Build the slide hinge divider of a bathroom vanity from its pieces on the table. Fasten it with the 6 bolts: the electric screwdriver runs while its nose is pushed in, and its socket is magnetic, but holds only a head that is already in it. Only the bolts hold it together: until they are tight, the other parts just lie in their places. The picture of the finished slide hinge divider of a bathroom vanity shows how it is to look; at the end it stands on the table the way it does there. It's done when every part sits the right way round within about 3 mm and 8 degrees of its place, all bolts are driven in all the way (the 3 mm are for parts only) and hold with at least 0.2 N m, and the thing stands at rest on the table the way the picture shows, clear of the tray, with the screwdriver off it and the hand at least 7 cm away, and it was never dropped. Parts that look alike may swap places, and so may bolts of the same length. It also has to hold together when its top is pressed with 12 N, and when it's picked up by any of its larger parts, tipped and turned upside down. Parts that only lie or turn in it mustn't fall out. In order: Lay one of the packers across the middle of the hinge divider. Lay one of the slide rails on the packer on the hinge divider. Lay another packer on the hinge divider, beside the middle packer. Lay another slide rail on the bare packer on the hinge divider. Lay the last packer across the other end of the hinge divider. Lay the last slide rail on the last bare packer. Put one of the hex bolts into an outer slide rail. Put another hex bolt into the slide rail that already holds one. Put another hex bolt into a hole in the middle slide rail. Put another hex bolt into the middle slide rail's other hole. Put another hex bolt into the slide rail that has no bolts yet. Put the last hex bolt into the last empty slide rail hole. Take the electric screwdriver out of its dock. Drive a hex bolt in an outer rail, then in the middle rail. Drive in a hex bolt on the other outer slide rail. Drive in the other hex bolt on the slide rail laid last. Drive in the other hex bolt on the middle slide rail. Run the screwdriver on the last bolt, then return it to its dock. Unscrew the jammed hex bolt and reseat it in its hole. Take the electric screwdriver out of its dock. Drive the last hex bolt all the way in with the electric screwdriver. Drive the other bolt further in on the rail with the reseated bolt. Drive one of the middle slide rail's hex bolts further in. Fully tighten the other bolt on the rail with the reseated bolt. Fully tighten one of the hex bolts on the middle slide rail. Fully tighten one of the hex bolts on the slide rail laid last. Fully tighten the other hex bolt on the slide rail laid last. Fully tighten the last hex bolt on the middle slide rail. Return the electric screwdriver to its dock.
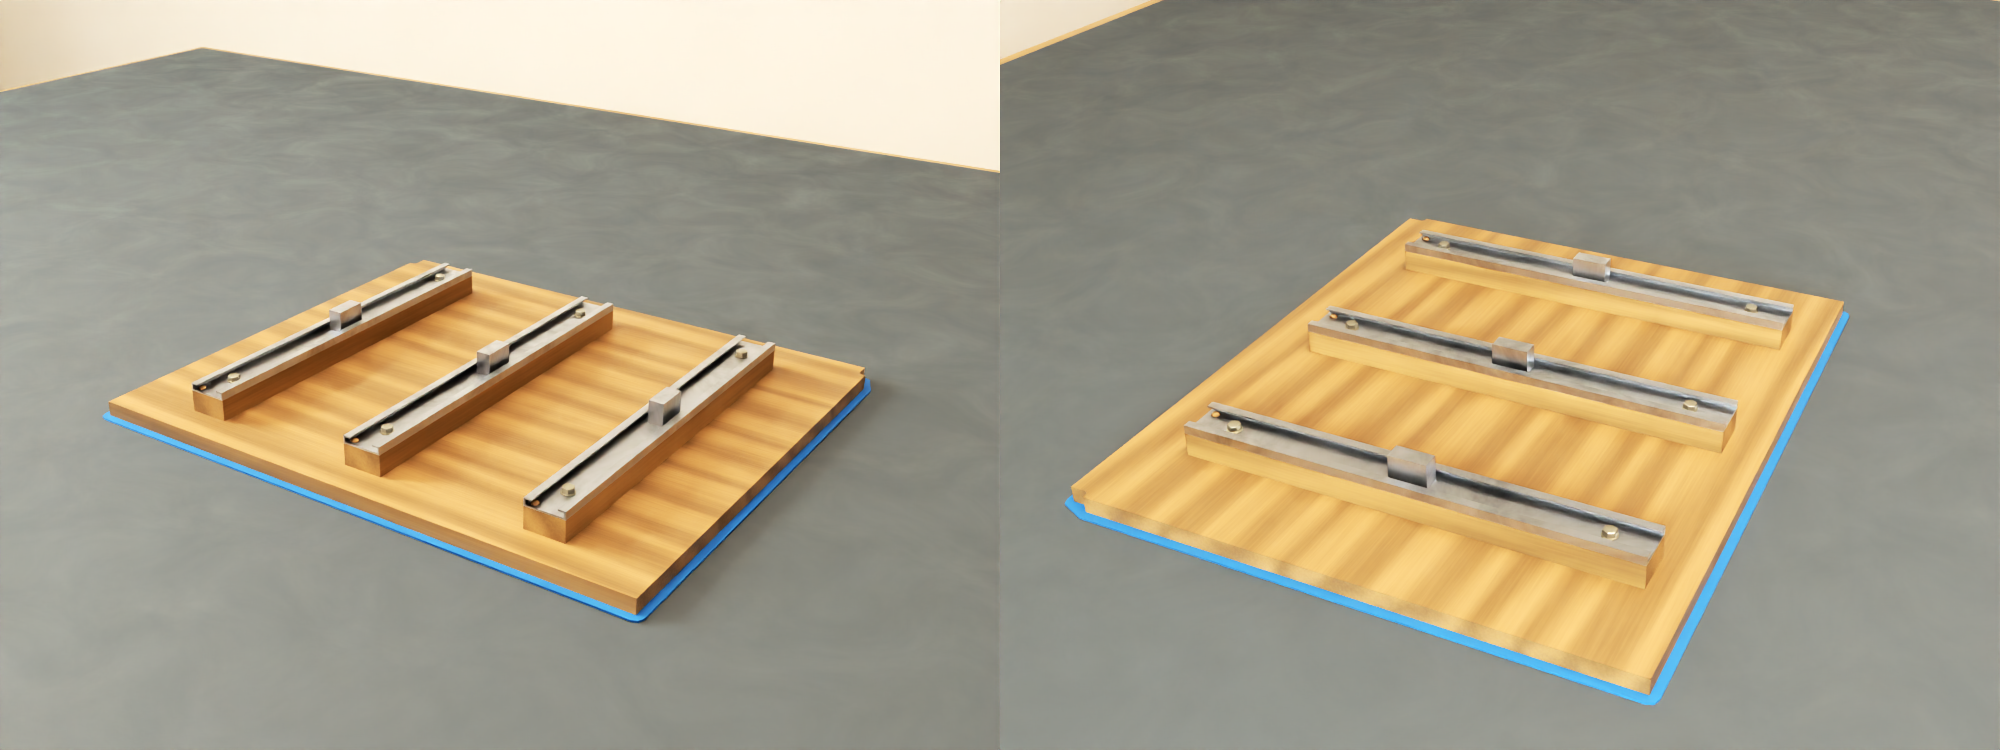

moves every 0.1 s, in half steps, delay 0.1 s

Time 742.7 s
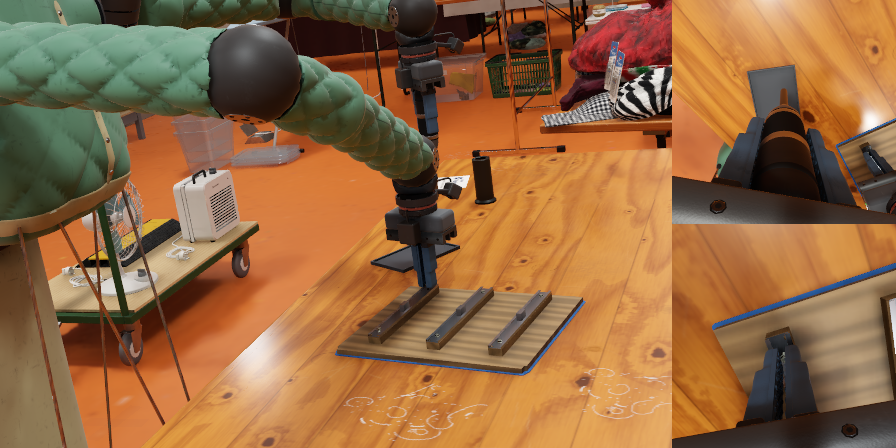C517 R517655648500600499580500440005e467540547 L530603709502600502529501404035e466534818

R499500498499500498515
hold
hold
hold
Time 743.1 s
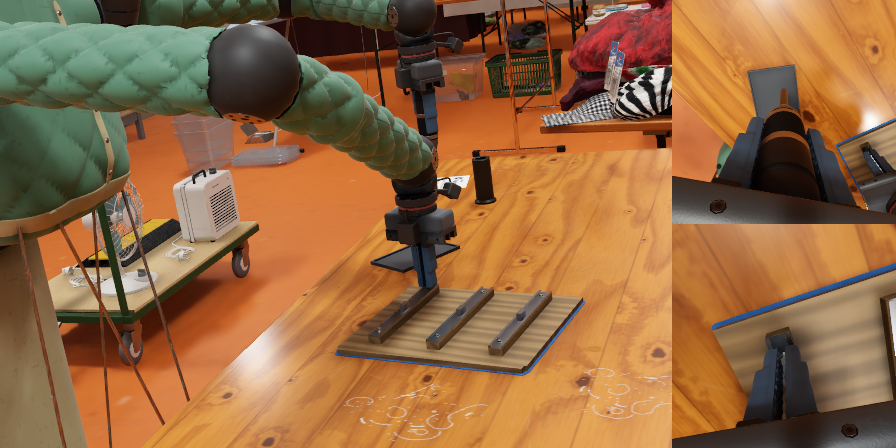C517 R517655648500600499580499441013e467540547 L530603709502600502529501404035e466534818

R496494500
R497486499
R497480499
R497480499
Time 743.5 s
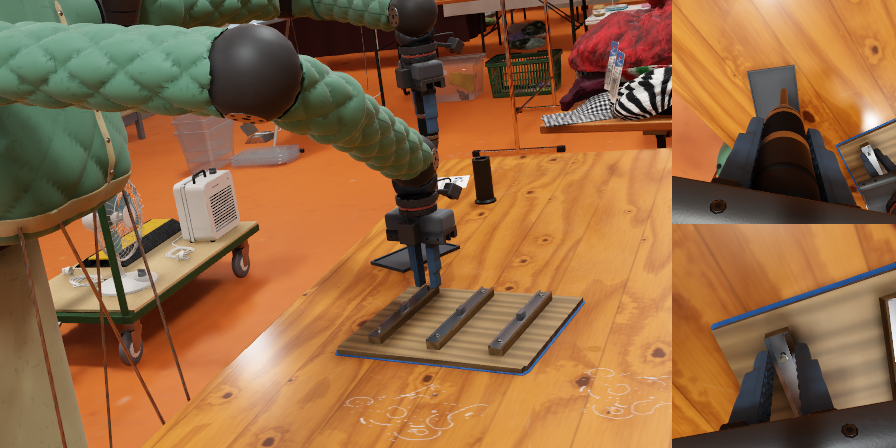C517 R517655648500600499580499440020e467539547 L530603709502600502529501404035e466533818

R497484499
R497490499
hold
hold
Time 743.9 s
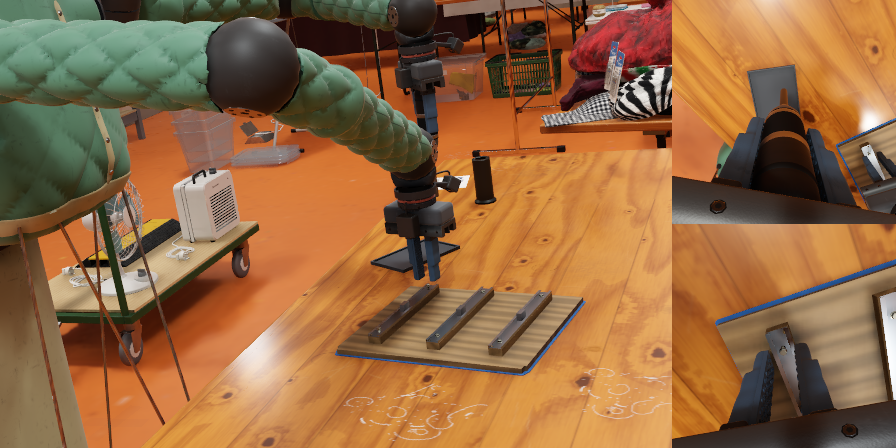C517 R517652648500600499580499440020e467538546 L530603709502600502529501404035e466534818

hold
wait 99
R497498499500502500494
R497502499
R499506498500504500500
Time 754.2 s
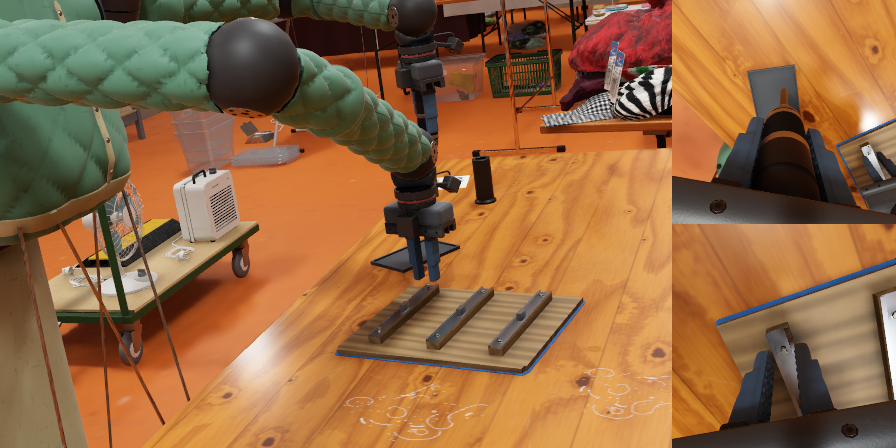C517 R517652648500600499580500440014e467538546 L530603709502600502529501404035e466533818

R498506496500506500500
R496506497
R497506499499502498500
R497504499
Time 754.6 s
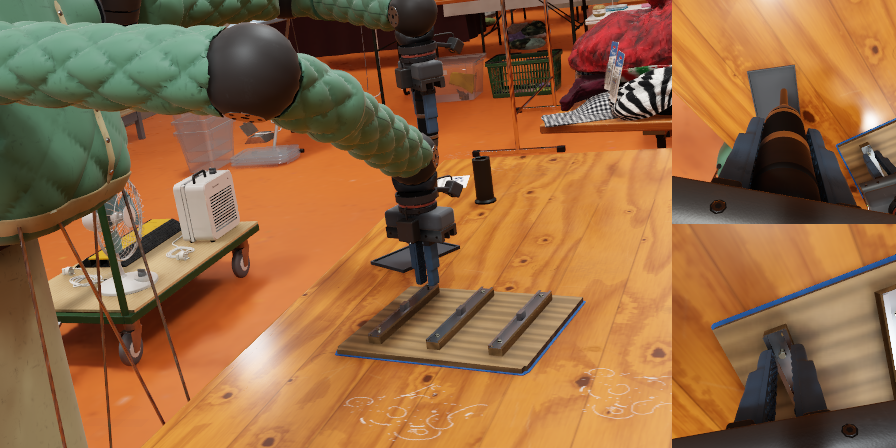C517 R517654647500600499578500438014e466539546 L530603709502600502529501404035e466533818

R497500499
hold
R497498499500500500494
hold
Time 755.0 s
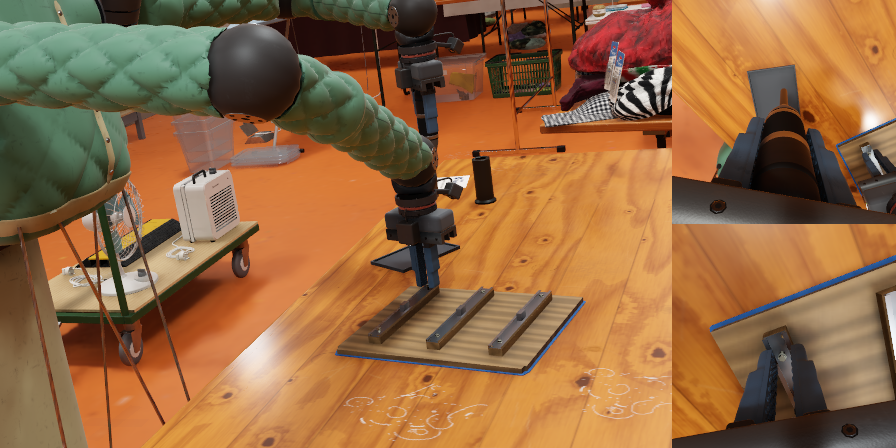C517 R517655647500600499578499437014e467539547 L530603709502600502529501404035e466533818

hold
hold
hold
hold
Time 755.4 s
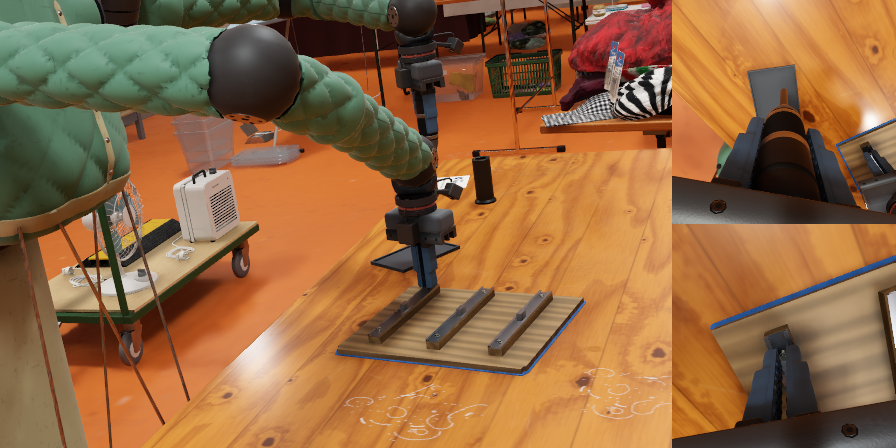C517 R517655647500600499578499437006e467540547 L530603709502600502529501404035e466534818

hold
R497500499500500500497
R497500499500500500494
hold
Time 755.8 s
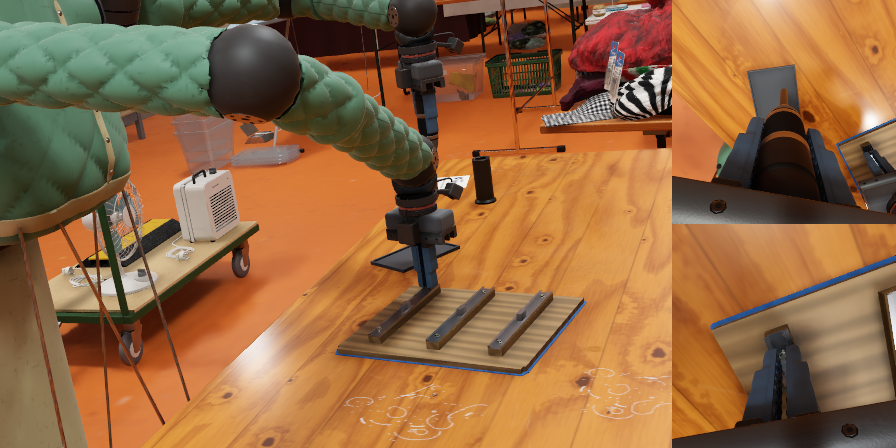C517 R517655647500600499578499437005e467540547 L530603709502600502529501404035e466533818

hold
hold
hold
hold
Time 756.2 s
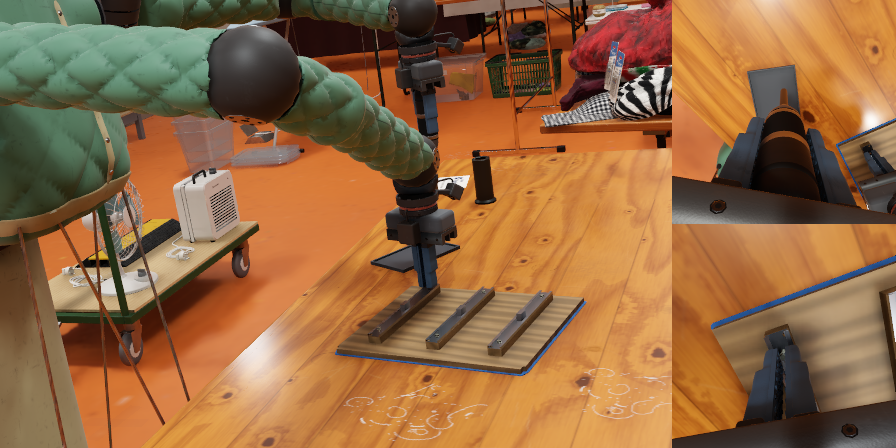C517 R517655648501600498578498438005e467539547 L530603709502600502529501404035e466534818

hold
hold
hold
hold
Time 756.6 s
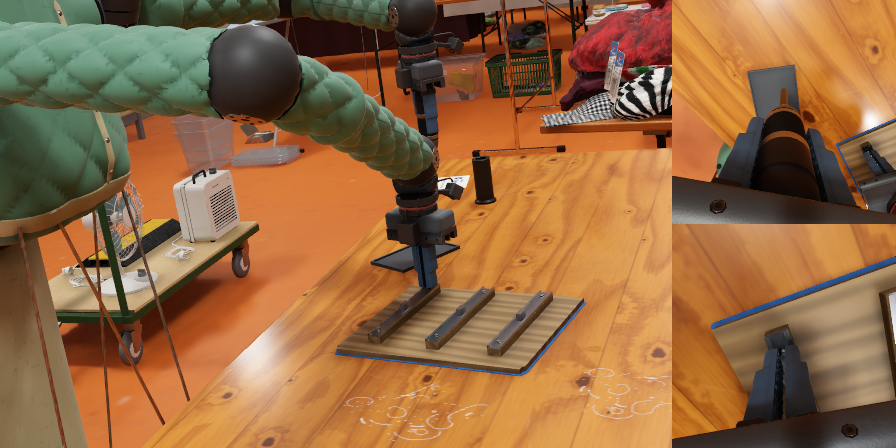C517 R517655648500600499578499437005e467540547 L530603709502600502529501404035e466534818

hold
hold
hold
R496500497500494500500
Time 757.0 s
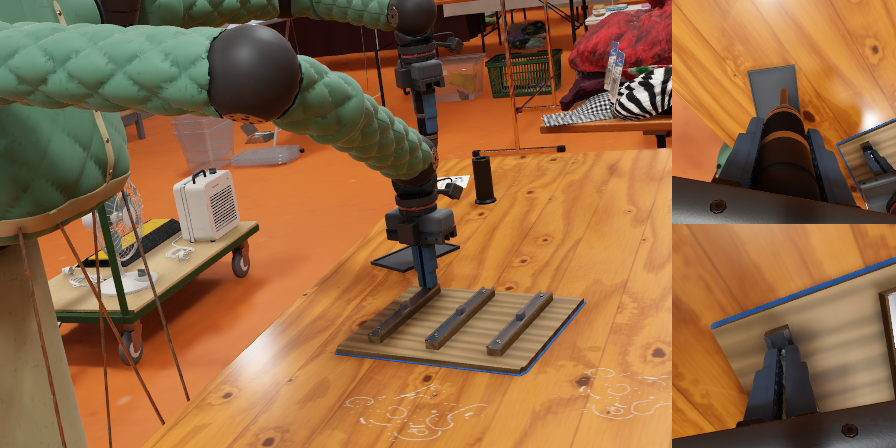C517 R517655648499600499578500438005e467540547 L530603709502600502529501404035e466534818

R499500498498486496500
R498500496500480500500e505504513
R498500496500474500500
R496500497500468500500
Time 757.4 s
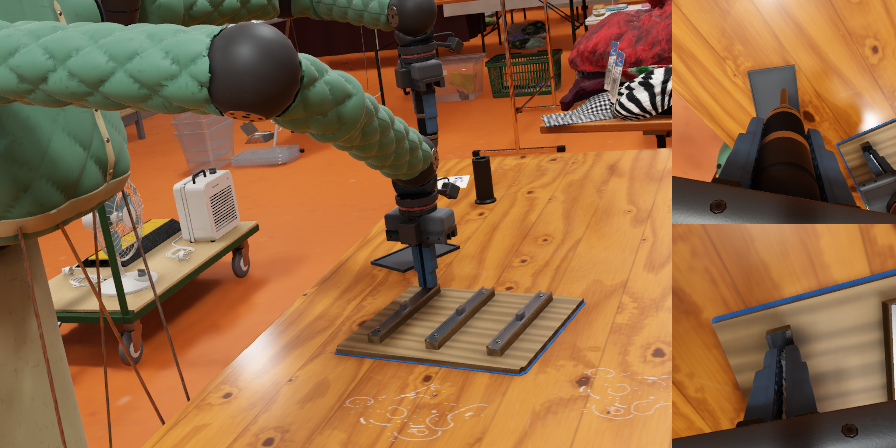C517 R517655648499600499586500449005e467539547 L530603709502600502529501404035e466533818

R497500499499464498500
R496500497499460498500
R497500499499454498500
R499500498499446498500
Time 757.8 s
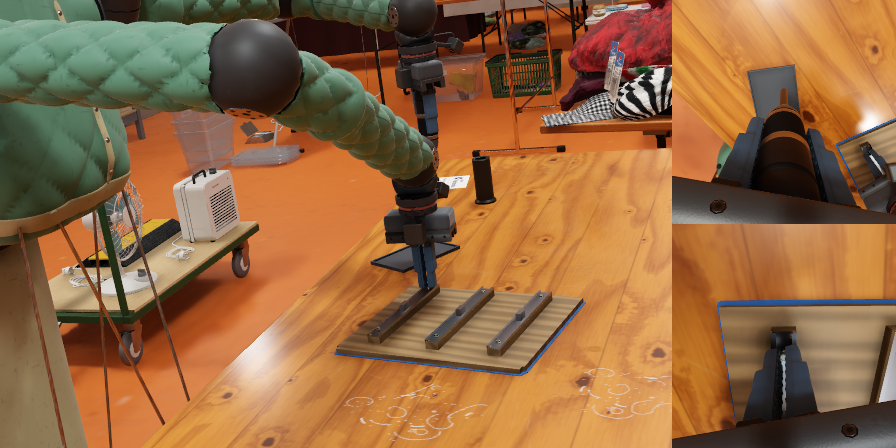C517 R517655647500600499596500471005e467538547 L530603709502600502529501404035e466533818

R499500498499438498500
R499500498500430500500
R499500498500426500500e505500515
R499500498501426497500
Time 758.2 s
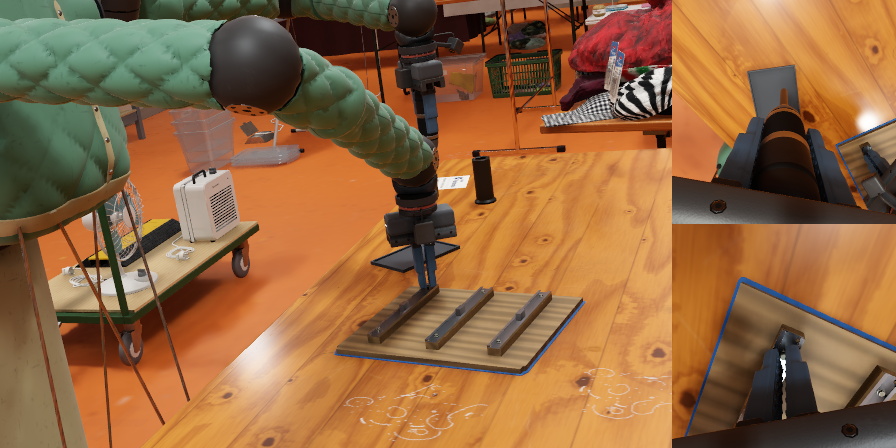C517 R517655647500600499597500524005e467537548 L530603709502600502529501404035e466534818

R499500498501424497500
R499500498500424500500
R499500498500424500500
R499500498501446497500
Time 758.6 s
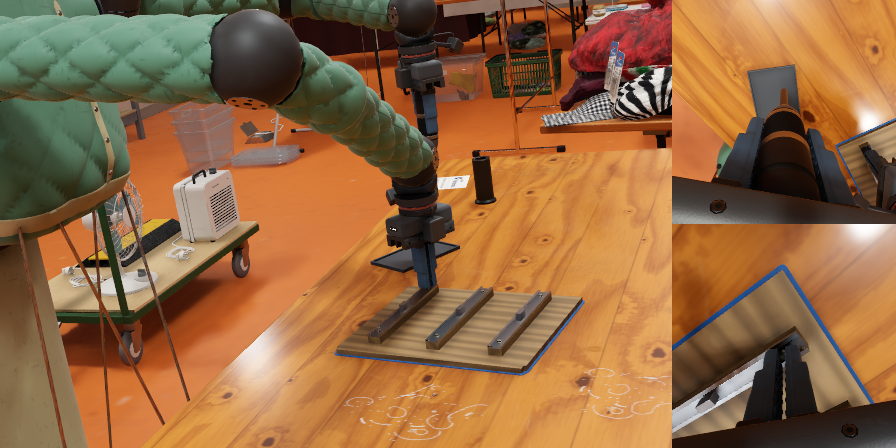C517 R517655647500600499575500567005e468536549 L530603709502600502529501404035e466534818

R499500498
hold
hold
hold
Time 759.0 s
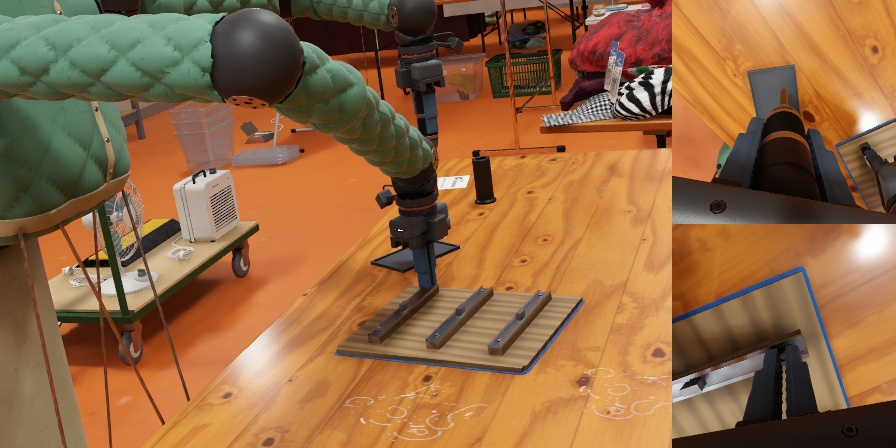C517 R517655647500600500563500578005e468535549 L530603709502600502529501404035e466533818

hold
R497500495498500501515
hold
hold
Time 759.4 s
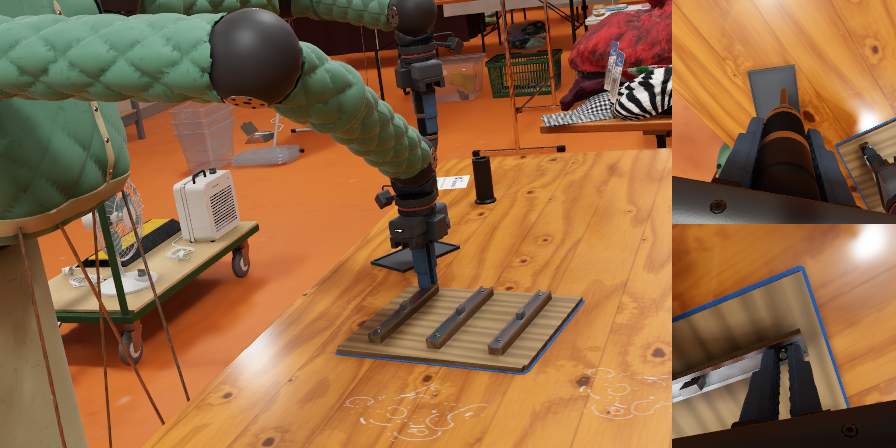C517 R517655647502600500563499578019e468535549 L530603709502600502529501404035e466534818

hold
hold
R497492499
R497486499
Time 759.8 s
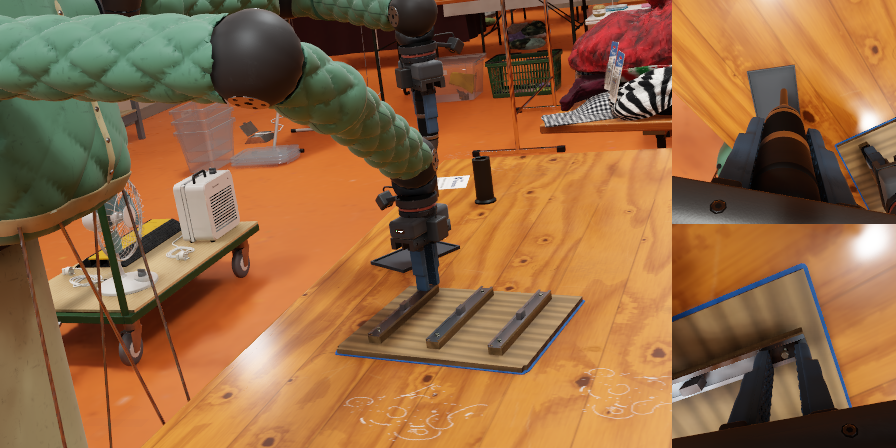C517 R517655647501600500563499578020e468535549 L530603709502600502529501404035e466533818

R497482499
R497482499
R497486499
hold
